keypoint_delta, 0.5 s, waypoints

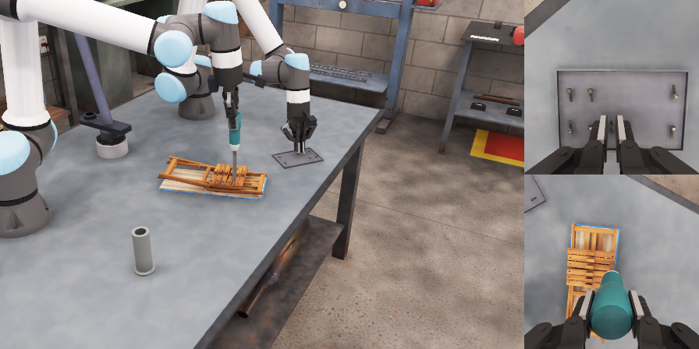R -60 526 1191, 11 99 1, -2 1 -100, 34. L 149 730 1446, 9 98 -19, -90 0 -43, 8. Camera 772, 2 51 86, 100 -3 0

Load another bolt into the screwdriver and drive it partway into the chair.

R500499500499501466501500534 L499513500497499499505500503
